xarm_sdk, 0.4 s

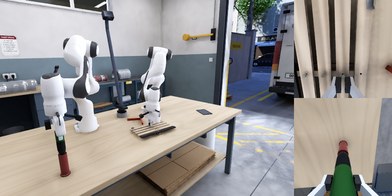R 526 -661 970, -1 0 -100, 99 -12 -1, 37. L 411 5 804, -3 -17 -98, -99 13 0, 6. Camera 1359 -818 1316, -74 63 -23, 65 76 -3
right.set_servo_cartesian([525.8, -660.7, 970.3, -179.4, 0.2, 82.9])
right.set_gripper_position(391)
left.set_servo_cartesian([410.6, 5.4, 803.8, 179.8, -10.0, -97.6])
left.set_gripper_position(63)

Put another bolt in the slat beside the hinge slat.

right.set_servo_cartesian([526.5, -660.7, 970.3, -180.0, 0.3, 82.9])
right.set_gripper_position(0)
left.set_servo_cartesian([410.8, 6.2, 801.9, 179.8, -15.1, -97.7])
left.set_gripper_position(1)
